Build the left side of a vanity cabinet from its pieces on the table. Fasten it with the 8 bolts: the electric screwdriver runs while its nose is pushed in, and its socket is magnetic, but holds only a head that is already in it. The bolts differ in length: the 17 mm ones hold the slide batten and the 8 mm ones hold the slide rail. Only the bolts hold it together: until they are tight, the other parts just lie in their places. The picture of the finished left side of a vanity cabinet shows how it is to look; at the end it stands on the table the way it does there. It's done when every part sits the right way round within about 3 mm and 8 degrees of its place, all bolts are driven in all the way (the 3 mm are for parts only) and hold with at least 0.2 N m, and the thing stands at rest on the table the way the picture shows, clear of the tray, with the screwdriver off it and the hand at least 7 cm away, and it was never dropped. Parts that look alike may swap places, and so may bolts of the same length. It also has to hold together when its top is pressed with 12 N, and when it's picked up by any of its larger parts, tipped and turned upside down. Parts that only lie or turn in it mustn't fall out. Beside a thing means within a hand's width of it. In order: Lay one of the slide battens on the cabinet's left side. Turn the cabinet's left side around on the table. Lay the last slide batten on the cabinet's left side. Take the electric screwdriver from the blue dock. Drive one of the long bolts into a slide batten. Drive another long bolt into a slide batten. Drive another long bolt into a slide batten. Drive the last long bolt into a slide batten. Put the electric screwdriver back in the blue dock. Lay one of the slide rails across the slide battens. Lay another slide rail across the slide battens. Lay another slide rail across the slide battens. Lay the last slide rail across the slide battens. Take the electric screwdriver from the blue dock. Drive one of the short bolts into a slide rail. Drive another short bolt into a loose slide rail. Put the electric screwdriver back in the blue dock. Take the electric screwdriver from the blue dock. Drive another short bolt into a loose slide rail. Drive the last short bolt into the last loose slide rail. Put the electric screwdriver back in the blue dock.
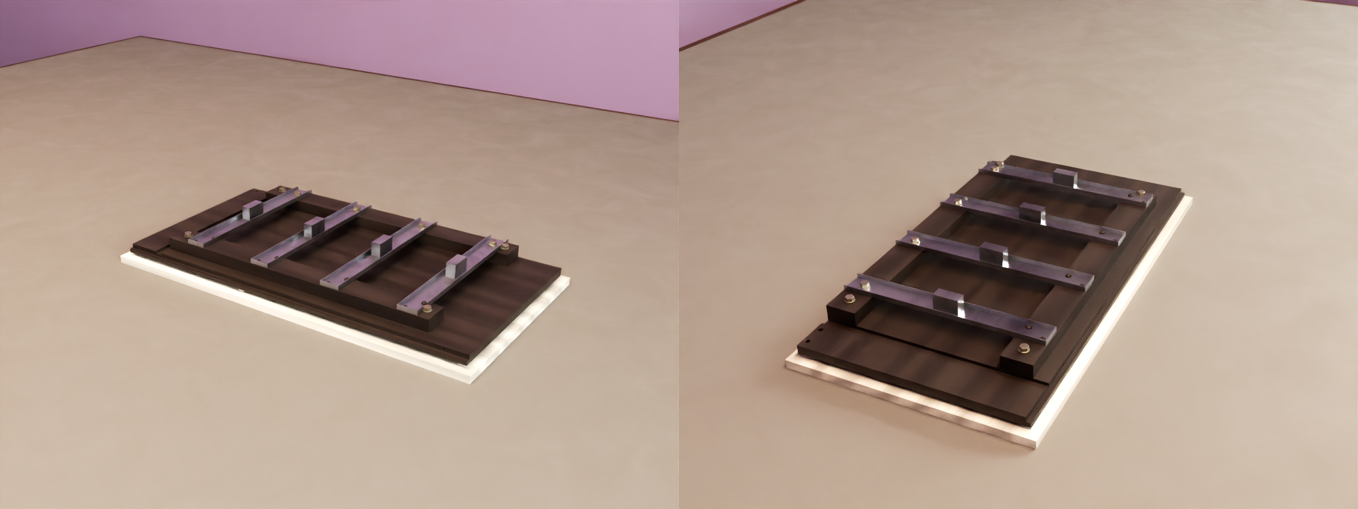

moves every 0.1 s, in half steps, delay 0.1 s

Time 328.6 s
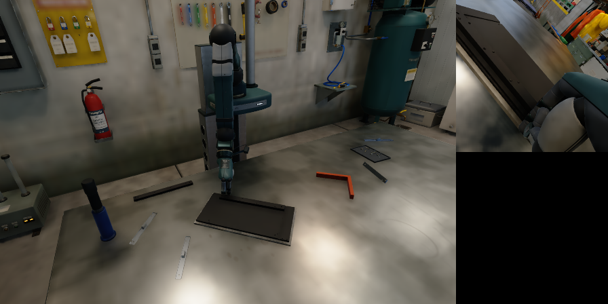C528 R493646441499599486490486401000t521544580i519541621m506543574e495512498

R496504484i498509504
R496504484i498512505
R496508487
R496510487500500500500i499507503
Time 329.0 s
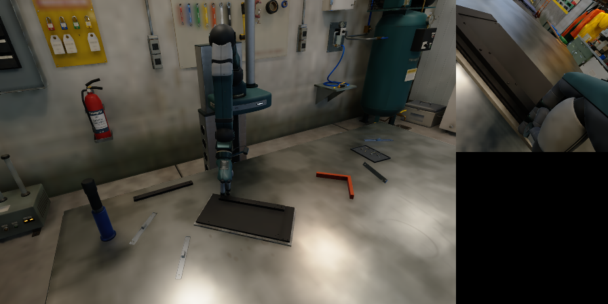C528 R493645438499599486490486401000t521544580i518542622m506543574e495512498

R496510487i498508503
R495510486
R495508486i498508503
R496510484
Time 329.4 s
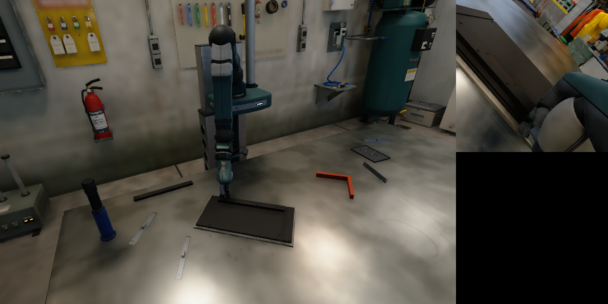C528 R492645436499599486490486401000t521544580i519540622m506544574e495513497

R496510484
R500500500i498509503
R501498504i498514505
hold
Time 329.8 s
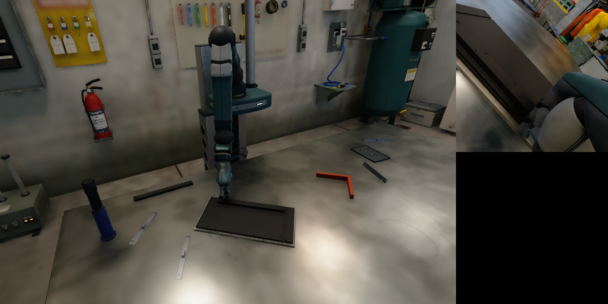C528 R492645435499599486490486401000t521544580i518543622m506544574e495512497

Ri499507503
hold
Ri498508503
Ri498510503
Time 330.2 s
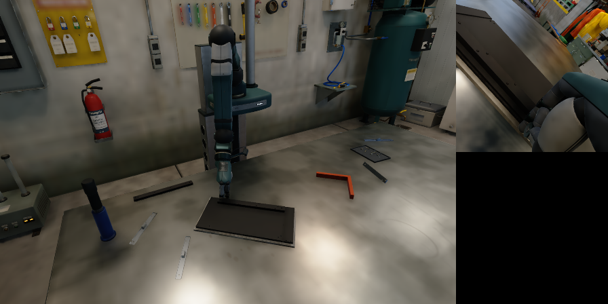C528 R492645435499599486490486401000t521544580i518543623m506544574e495512497

Ri498512504
R499498499i498510503
R499490501i499506502
R500480503i499506502
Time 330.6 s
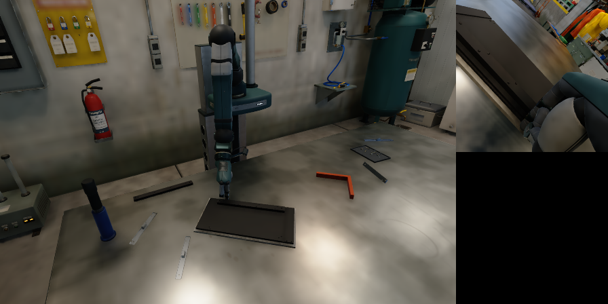C528 R492644435498599486490486401000t521544580i517549625m506544574e495512498

R500470503i499503501
R500458500i500499500
R499446499i501496499
R499448499
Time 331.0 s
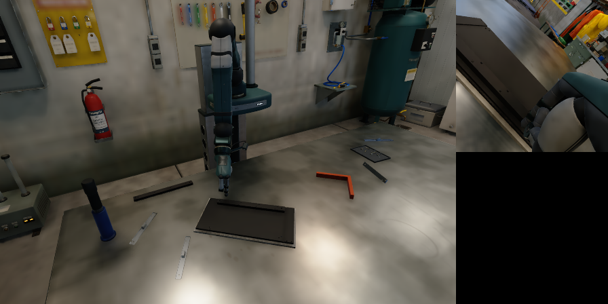C528 R492634436498599486490486402000t521544580i517550625m506544574e495505503

R500460500
R500480500
hold
R500500500
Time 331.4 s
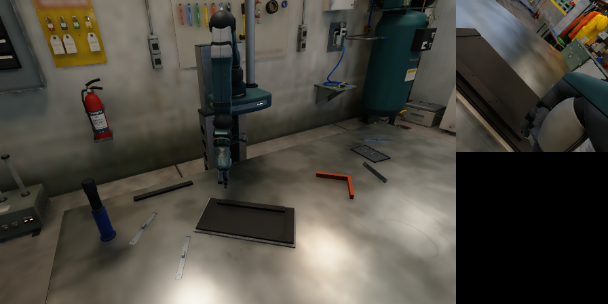C528 R492630436498599486490486401000t521544580i517548625m506544574e495501506

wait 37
R503500494
R512502478497496500500
R526504457496494501500
R535504435494492500500
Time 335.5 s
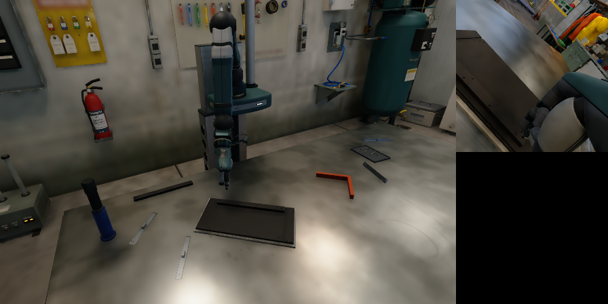C528 R494631431498599485492485401000t521544580i517548625m506544574e497503504

R542502422494492500500
R548502417492490500500
R553502416492490500500
R558498416492490500500
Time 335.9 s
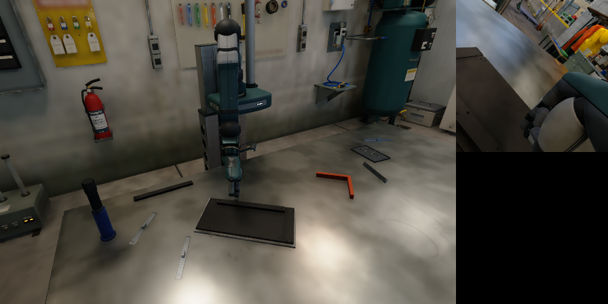C528 R505631411500598480499480402000t521544580i517548625m506544574e501510499

R561496416492490500500
R565498417492490500500
R565502420492490500500
R564502422492490500500
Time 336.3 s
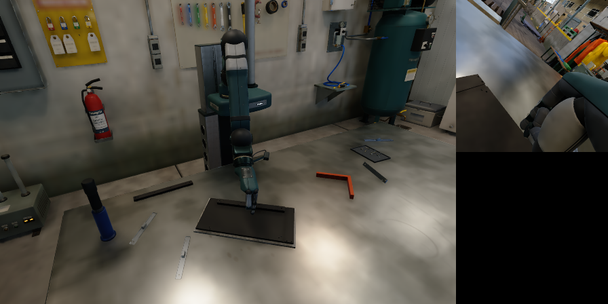C528 R516631396501597476506476403000t521544580i517548625m506544574e507519493

R565500423492490500500
R568500426493490498500
R566504436493492498500
R553510451493494498500
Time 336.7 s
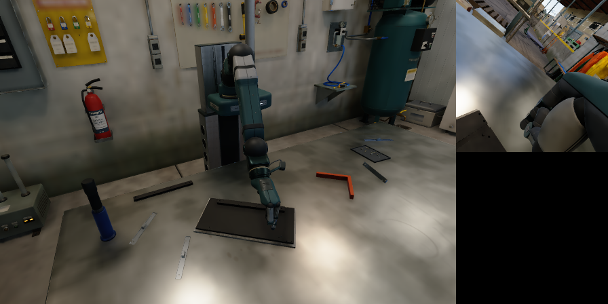C528 R530631381503596472512471405000t521544580i517548625m506544574e512532489

R539518469494496500500
R520526484
R510534493497498500500
R504536499
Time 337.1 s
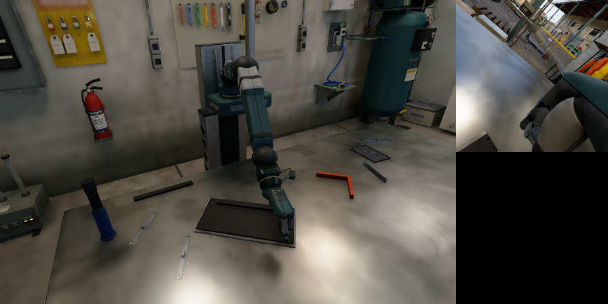C528 R535636376504595470514469406000t521544580i517548625m506544574e515540487

R501538501
R500536500
R500530500
hold
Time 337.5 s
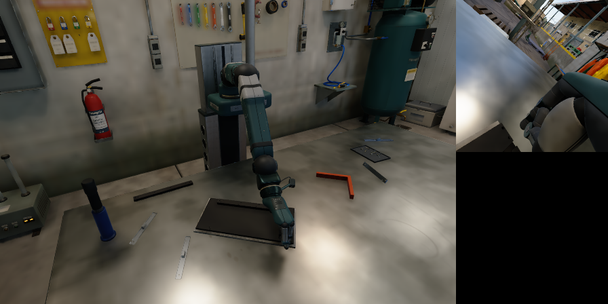C528 R535644376504595469514469406000t521544580i517548625m506544574e515546486

hold
R499500501
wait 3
R500502500
R500506503
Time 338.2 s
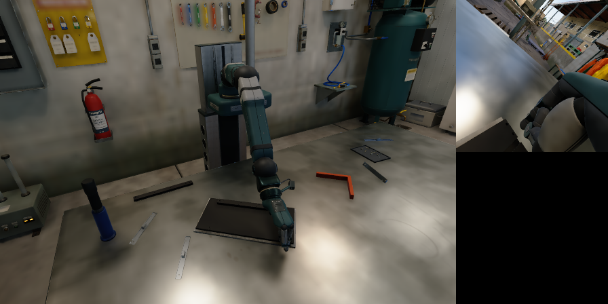C528 R535644376504595469514469406000t521544580i517548625m506544574e515547486

R500508503
R500510503501500499500
R500510503
R503506506
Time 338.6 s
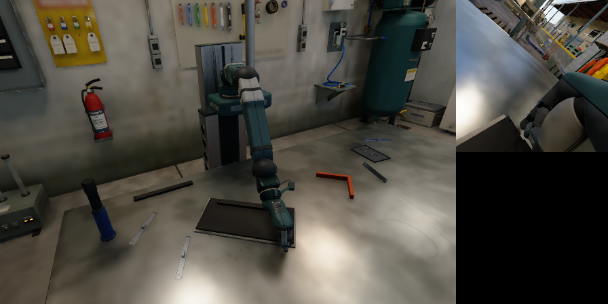C528 R535646377505595470514469406000t521544580i517548625m506544574e515548486

R503500509
R502500511
R502500511i500499500
R504500513
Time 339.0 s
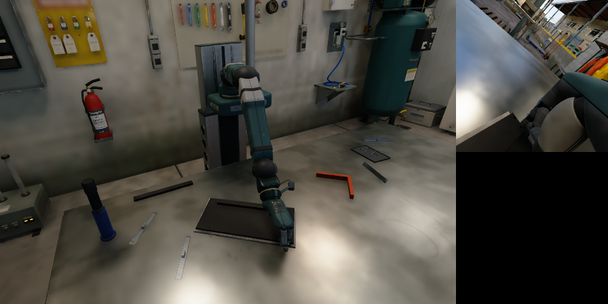C528 R536647379505595470514469406000t521544580i517549625m506544574e515546486

R505500512
R505500512500498500500
R504500513
R502500514i500497499
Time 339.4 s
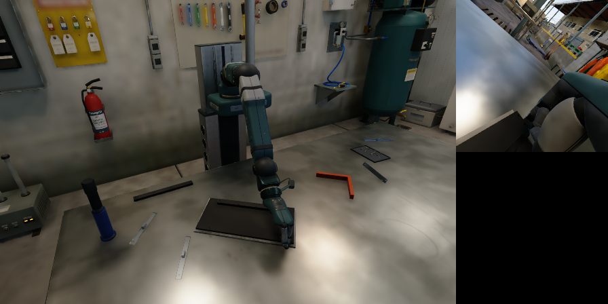C528 R536646381505595469515469406000t521544580i517551625m506544574e516544486

R502502514i500497499
R504504513i500496499
R504508516i500497499
R504504513
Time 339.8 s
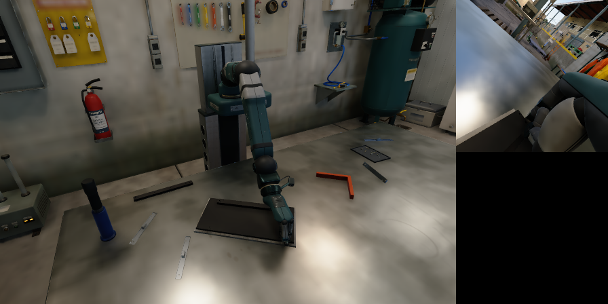C528 R537646383506595469515469406000t521544580i517550625m506544575e516542487

R504508516501498501500i501496499
R504506513
R502508514i500498499
R502506514i500499500
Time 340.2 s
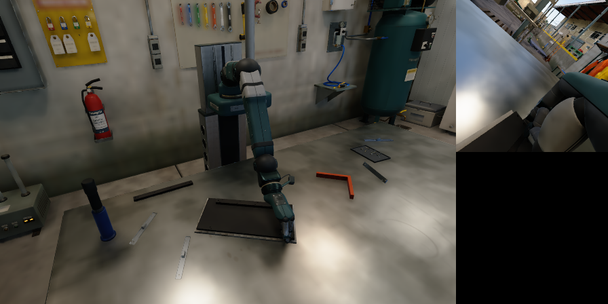C528 R538646386505595469516469406000t521544580i517550625m506544574e516540487

R502504514
R504506516i501494498
R504508513i500497499
R502510514501498501500
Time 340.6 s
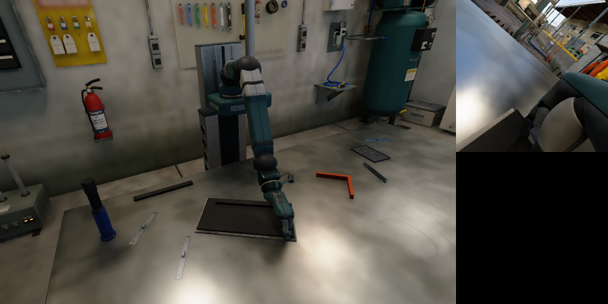C528 R538646388506595469516469406000t521544580i517551626m506544574e517539488

R504506513i500499500
R504506513i501496499
R505506514
R504504516i501493498
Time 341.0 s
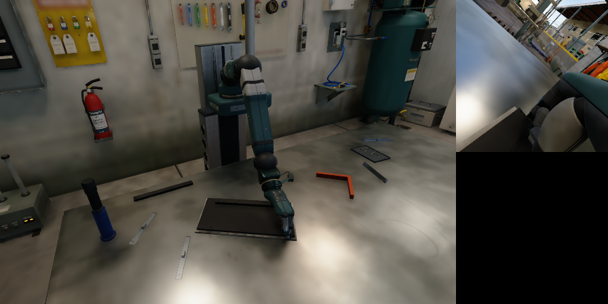C528 R539646390506595469517469407000t521544580i516556627m506544574e517537488

R504504516i502489497
R504508516i501495499
R502508514i501494498
R502506514500498500500i500495498
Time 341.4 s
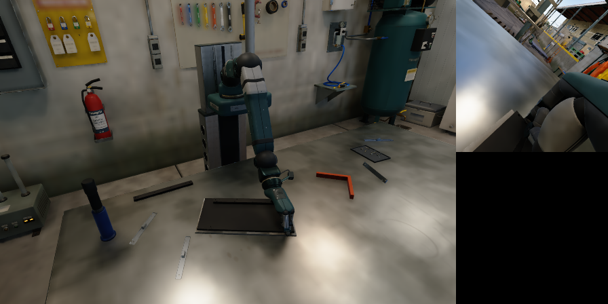C528 R539646393506595469517469407000t521544580i517552626m506544574e518536488

R504506516i501493498
R502506517i500498499
R501506516
R501504513
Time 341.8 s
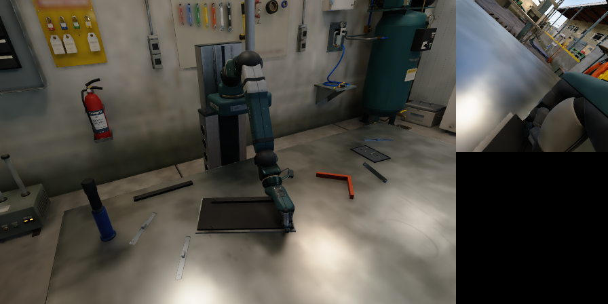C528 R540646395506595470518469407000t521544580i517547624m506544574e518534489

R500504514i500501500
R501506516i500501501
R501506516
R501504516i500501500
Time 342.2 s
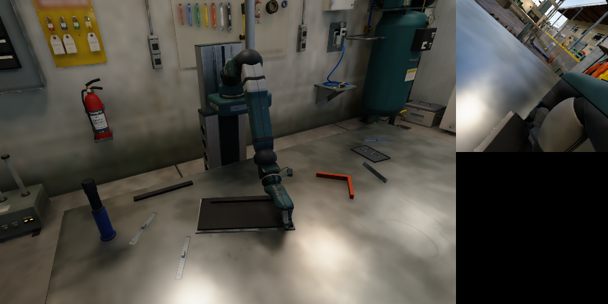C528 R540646398506595470518469407000t521544580i517549625m506544574e518533489

R500504514i500498500
R501504513i500499500
R501502513501498501500i500496499
R501504516i501495499
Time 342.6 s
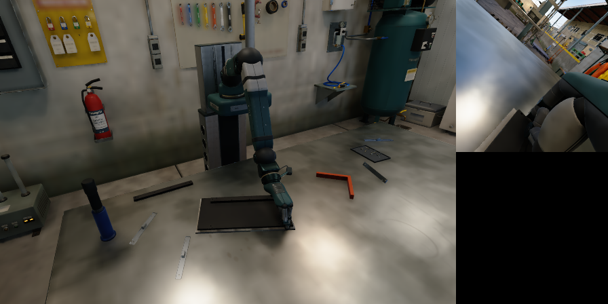C528 R540646400506595469518469407000t521544580i516554626m506544575e518531490

R501504516i501493498
hold
hold
Ri501497499
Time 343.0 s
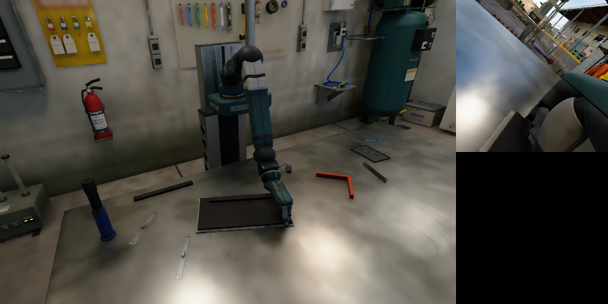C528 R540646402506595470519469407000t521544580i517549625m506544575e518530490

hold
Ri500497499
hold
R500500500
R499494496
R499482493i501496499
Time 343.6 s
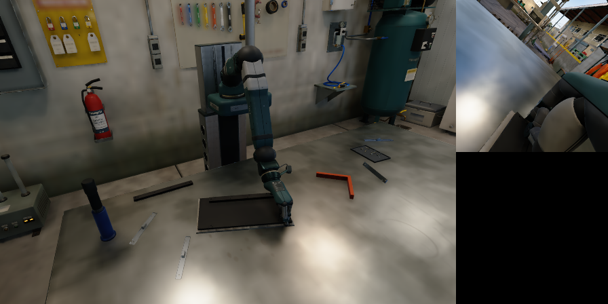C528 R540646402506595470519469407000t521544580i517549625m506544574e518530490

R499468493506500500500
R499454496513500502500
R497442497518500505500i500499500
R497438497520500504500i499502501
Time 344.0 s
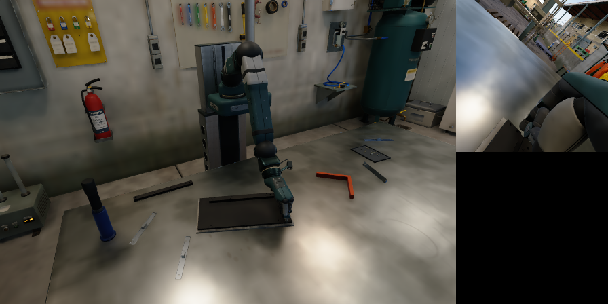C528 R540639401505597476519475405000t521544580i518546624m506544574e518523493

R500446497517500503500
R501464499513500502500
R501484499
R501496499
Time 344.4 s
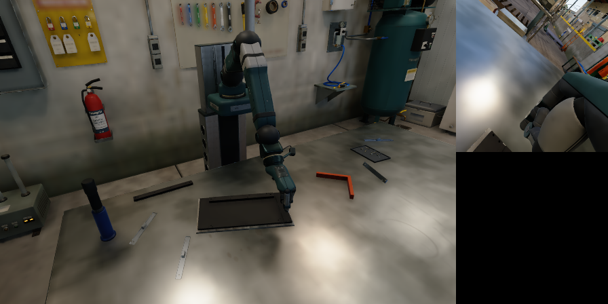C528 R540629401503599486519486403000t521544580i517548625m506544574e517518496

hold
R500500500
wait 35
R496500501
R476498506500504500500
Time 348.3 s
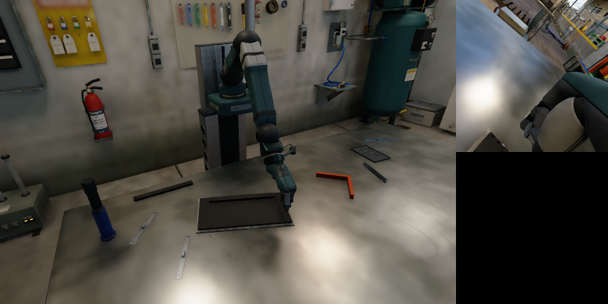C528 R540629401503599486519486403000t521544580i517548625m506544574e517518496

R451498512500508500500
R423502523500512500500
R404508532500514500500
R397506536500516500500
